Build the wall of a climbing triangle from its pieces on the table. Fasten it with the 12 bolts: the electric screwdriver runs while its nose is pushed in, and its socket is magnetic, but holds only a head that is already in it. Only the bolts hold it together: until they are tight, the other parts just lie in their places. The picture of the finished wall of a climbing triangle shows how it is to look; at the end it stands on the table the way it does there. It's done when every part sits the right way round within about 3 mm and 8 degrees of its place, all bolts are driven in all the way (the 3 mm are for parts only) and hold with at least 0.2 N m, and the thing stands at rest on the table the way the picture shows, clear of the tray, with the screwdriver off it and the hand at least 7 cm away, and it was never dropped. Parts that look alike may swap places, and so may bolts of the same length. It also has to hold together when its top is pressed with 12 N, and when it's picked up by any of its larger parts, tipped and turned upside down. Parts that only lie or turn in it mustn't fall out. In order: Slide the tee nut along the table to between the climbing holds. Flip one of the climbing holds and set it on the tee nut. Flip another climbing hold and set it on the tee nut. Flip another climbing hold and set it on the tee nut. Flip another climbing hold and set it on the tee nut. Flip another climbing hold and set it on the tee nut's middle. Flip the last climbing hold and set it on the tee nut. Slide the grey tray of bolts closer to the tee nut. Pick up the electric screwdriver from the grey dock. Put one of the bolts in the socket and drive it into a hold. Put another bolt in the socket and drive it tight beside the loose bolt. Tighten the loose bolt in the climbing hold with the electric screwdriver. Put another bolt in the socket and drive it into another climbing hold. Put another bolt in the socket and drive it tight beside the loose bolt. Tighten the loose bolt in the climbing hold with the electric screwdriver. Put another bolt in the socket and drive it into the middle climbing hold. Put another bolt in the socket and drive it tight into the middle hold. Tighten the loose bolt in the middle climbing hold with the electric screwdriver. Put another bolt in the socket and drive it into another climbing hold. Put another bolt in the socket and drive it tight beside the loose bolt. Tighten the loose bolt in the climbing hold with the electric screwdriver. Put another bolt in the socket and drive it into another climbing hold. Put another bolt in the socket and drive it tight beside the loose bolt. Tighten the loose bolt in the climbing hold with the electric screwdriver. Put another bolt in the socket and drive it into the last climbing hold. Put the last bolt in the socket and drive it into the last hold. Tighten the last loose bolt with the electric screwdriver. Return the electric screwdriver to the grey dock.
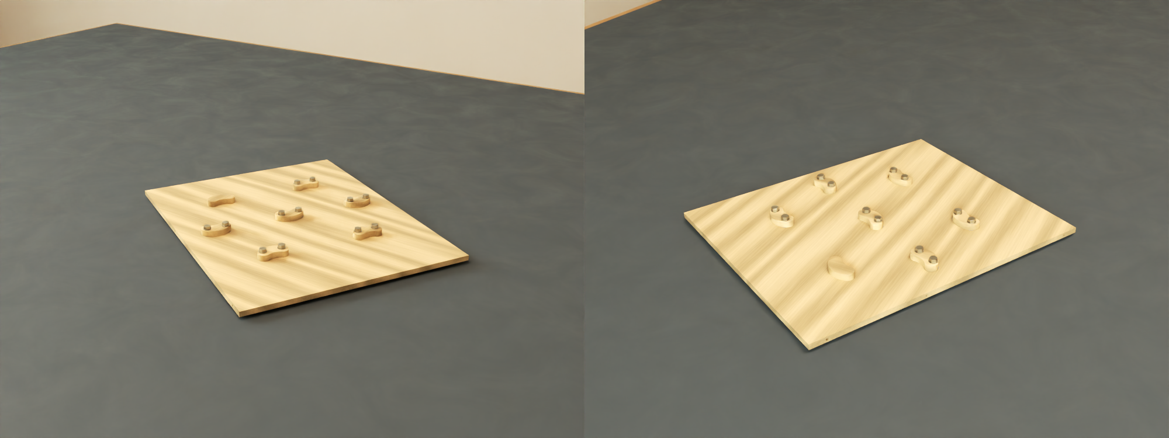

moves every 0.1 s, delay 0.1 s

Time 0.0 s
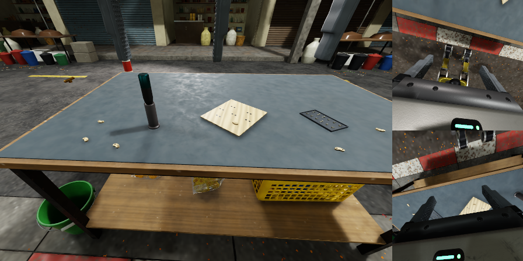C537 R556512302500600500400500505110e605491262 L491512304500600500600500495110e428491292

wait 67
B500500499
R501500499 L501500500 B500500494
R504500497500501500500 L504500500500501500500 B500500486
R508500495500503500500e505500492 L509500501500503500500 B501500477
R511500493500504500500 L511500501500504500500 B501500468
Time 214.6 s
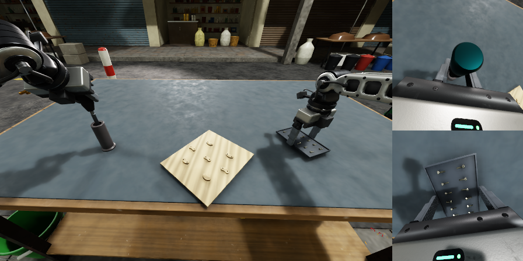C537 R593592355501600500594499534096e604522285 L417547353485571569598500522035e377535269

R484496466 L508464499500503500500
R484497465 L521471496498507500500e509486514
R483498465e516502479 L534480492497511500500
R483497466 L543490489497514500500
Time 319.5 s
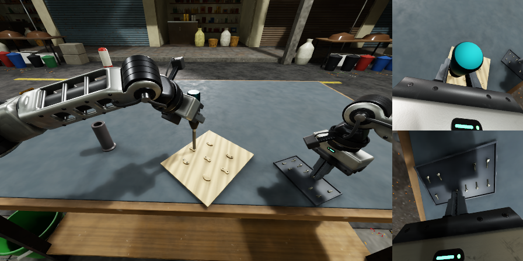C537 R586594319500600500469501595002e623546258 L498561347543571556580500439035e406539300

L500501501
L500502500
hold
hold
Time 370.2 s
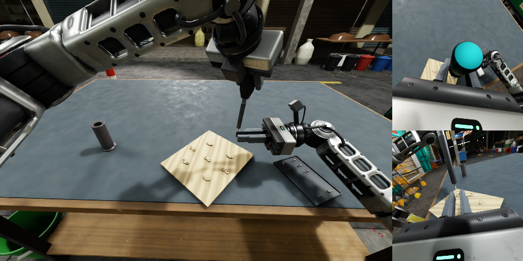C537 R527568334400506504504500600012e601581265 L528532337543571556579500439035e437518307

R523497498500500495497 L478524498
R527501496502499486508 L472528499
R529508495505498475508 L470531499
R528512494506498468500 L473531499e472524495
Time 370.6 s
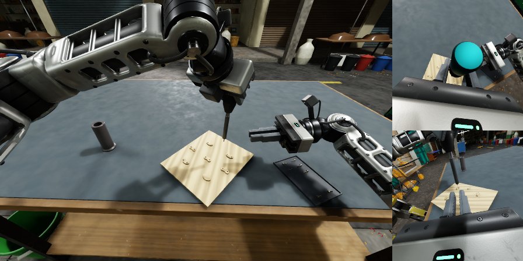C537 R537568333402521503503497600010e606576263 L518542337543570556580500439035e427524307

R528513493506497467500 L480529497
R528514493505496467500 L488525497
R529513493504495466500 L495520499
R530512493504494466500 L499515499
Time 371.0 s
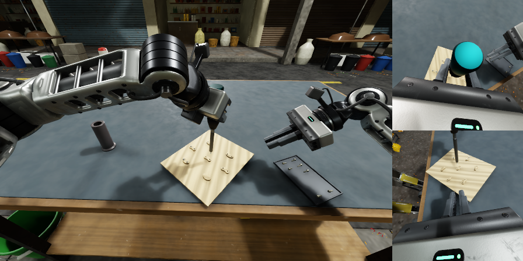C537 R549573330423564503494489599008e614563264 L511554336543570556579500439035e417532305

R530511494503494466500 L499509499
R529511494502493466500
R529512494502493467500 L500500500
R529514494501493468500e500482508
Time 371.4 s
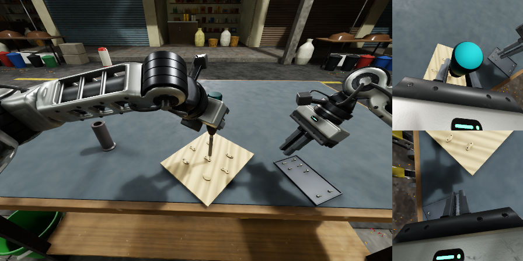C537 R562578328464593501479491597008e615555268 L511558336543571556580500439035e417535305

R528517494500493470500e502478506
R520520496499495480500
R510522499499497490500
R503519500 L500499500
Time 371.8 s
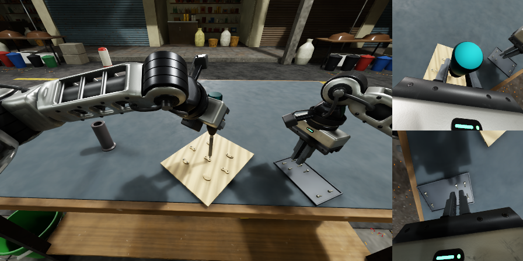C537 R572586326499600500469500595008e615548271 L511558336543571556580500439035e417535305

R499512500
R499506500
hold
hold
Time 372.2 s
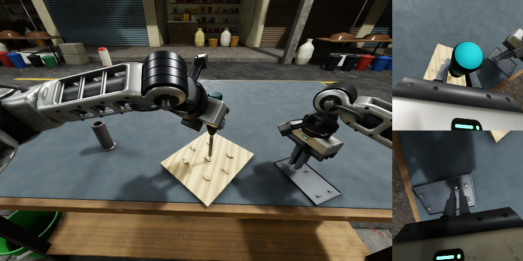C537 R572591326500600499468501595008e615550270 L511558336543571556580500439035e417535305

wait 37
R500501500500501500500
R500503500
R500505500
R499506500
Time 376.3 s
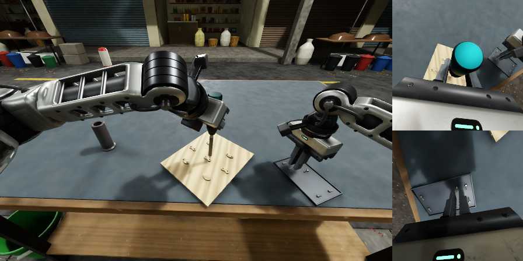C537 R572591326500600499469501595008e615550270 L511558336543571556580500439035e417535305

R499506500
R500506500
R501506500
R501506500
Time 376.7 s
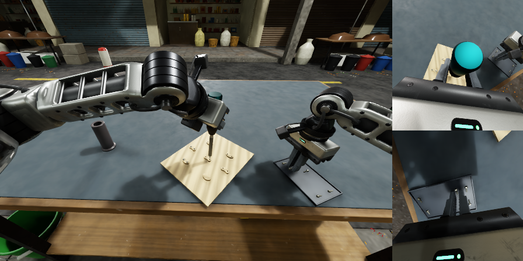C537 R572594326500600499469501595008e615551270 L511558336543571556580500439035e417535305

R500500500
hold
hold
hold
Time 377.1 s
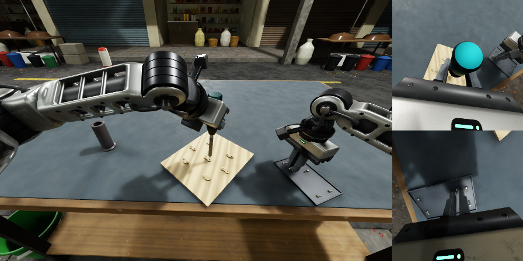C537 R572594326500600499469501595008e615551270 L511558336543571556580500439035e417535305

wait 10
R500500500500500500497
L500500500
L501502499
L501504499
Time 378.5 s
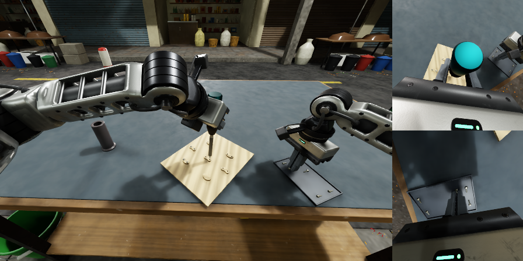C537 R572594326500600499469501595002e615551270 L511558336543571556580500439035e417535305

L500504499
L500503500
hold
hold
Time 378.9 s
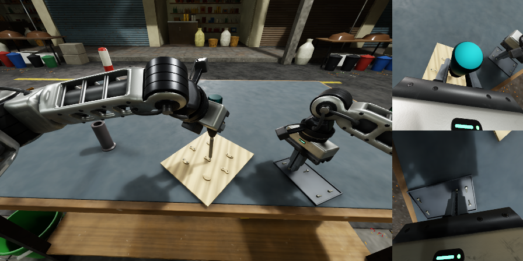C537 R572594326500600499469501595002e615551270 L511559336543570556579500439035e417536305

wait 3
L500499500
L499498500
L499497500
L499497501
L500500501
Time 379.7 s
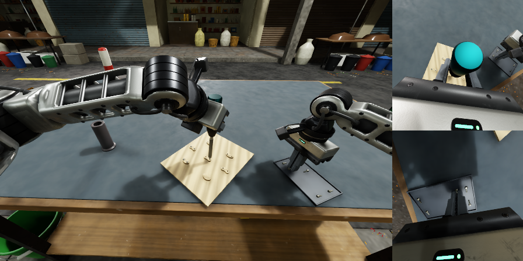C537 R572594326500600499469501595002e615551270 L511559336543571556580500439035e417535305

L500503500
hold
hold
hold
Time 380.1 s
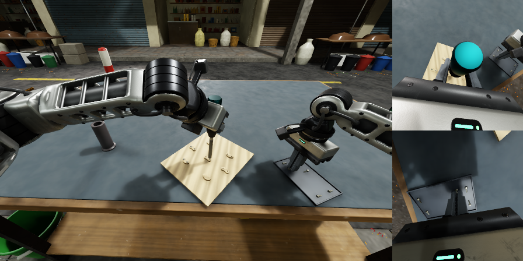C537 R572594326500600499469501595002e615551270 L511560336543571556580500439035e416536304

hold
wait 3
L501501500
L501503500
L500504500
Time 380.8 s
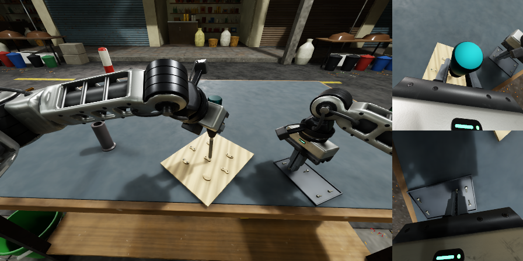C537 R572594326500600499469501595002e615551270 L511560336543571556580500439035e417536305

hold
hold
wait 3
L500500500
L500498500
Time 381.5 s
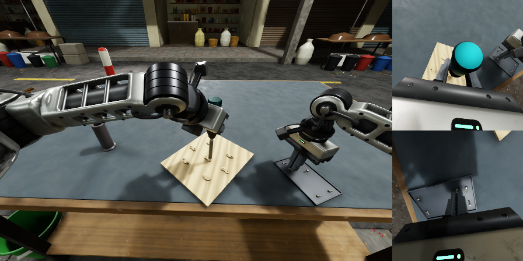C537 R572594326500600499469501595002e615551270 L511561336543570556580500439035e416537305

hold
L500497499
L500498499
L500501499
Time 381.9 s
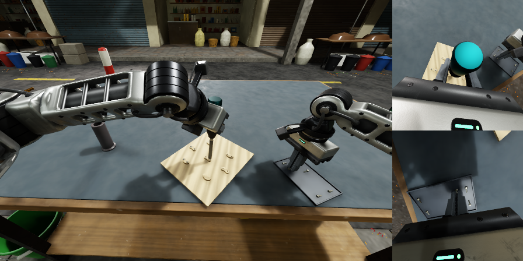C537 R572594326500600499469501595002e615551270 L511560336543571556580500439035e417536305

L500502500
hold
hold
hold
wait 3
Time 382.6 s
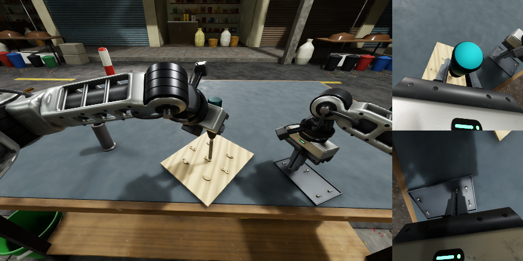C537 R572594326500600499469501595002e615551270 L511561336543570556580500439035e416537305

L500498500
hold
L500498501
hold
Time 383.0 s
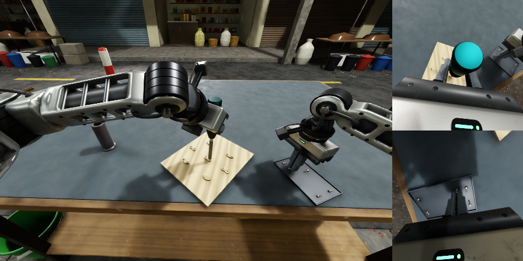C537 R572594326500600499469501595002e615551270 L511561336543571556580500439035e417536305

L500500500
L500501500
hold
hold
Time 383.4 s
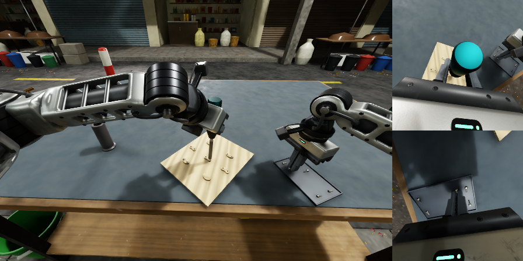C537 R572594326500600499469501595002e615551270 L511561336543571556579500439035e416537304

hold
hold
hold
hold
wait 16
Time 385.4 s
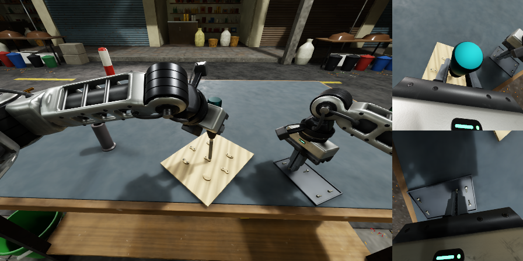C537 R572594326500600499469501595002e615551270 L511561336543570556580500439035e416537304

hold
hold
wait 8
R500498499 L500501500
R500495499 L500503500
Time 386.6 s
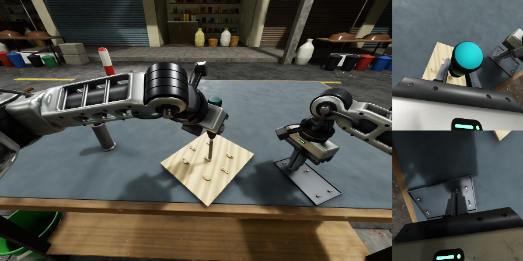C537 R572594326500600499469501595002e615551270 L511561336543570556580500439035e416537304

R497490500500501502500 L500504500
R491484501500502505500 L500506500
R477483502500505512500
R459487504500508522500 L500505500
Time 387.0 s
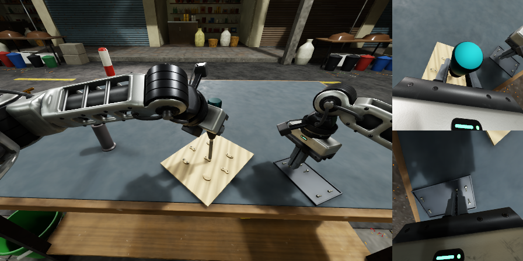C537 R571590326497600500471500596002e615550271 L511562336543570556580500439035e416537305

R448492505499510529500
R446493504498511532500 L500504500
R445493504497511532500
R445493504496510532500
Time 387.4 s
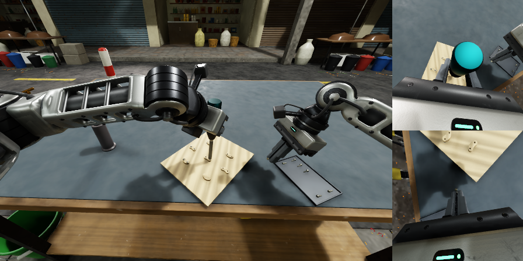C537 R551585328460592501486493599002e613554271 L511562336543570557580500439035e416537305

R446494505495509530500
R450497506494507528500
R458504506496505521500
R469512504498503512500
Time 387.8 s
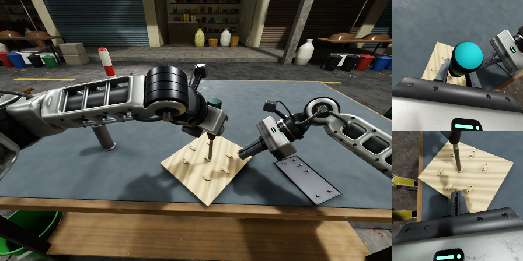C537 R528583329425566502501498600002e609564271 L511562336543570557580500439035e416537305

R479516502499501505500
R488516501 L501504500
R494513500
R499510500
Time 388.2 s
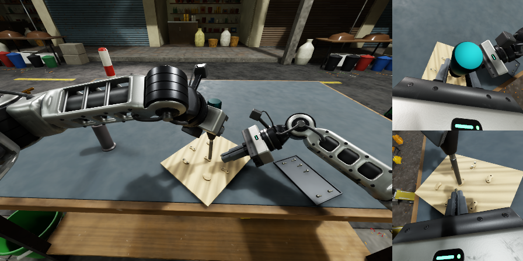C537 R518588330418558503503500600002e604570272 L511562336543570557580500439035e416537305

R500508500
R501505500
R501505500 L500502500
L500500500
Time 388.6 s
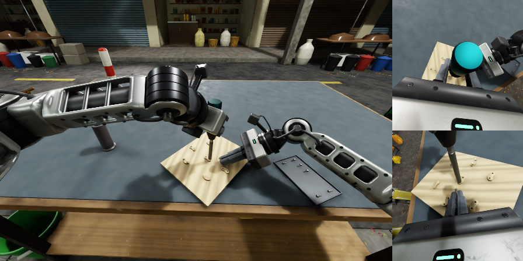C537 R517591330418557503504500600002e604572271 L511562336543570557580500439035e416537305

L500498500
hold
hold
hold
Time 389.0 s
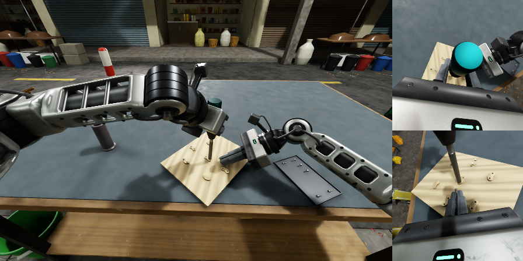C537 R517591330418557503503500600002e604572271 L511561336543570557580500439035e416537305

hold
hold
hold
L500498500
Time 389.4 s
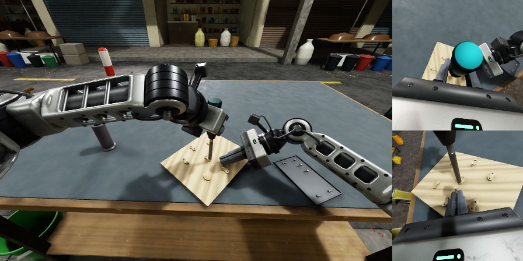C537 R517591330418557503503500600002e604572271 L511561336543570557580500439035e416537305

L500496500
L500492500
L501486500
R500503500 L503480500
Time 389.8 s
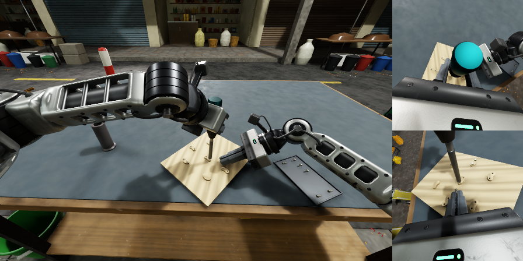C537 R517591330418557503503500600002e604572271 L511560336543570556579500439035e417536305

R500501500 L506472501
R501495501500500500500 L510465501
R503488501500500503500 L514461501
R507479503501500511500 L516460501
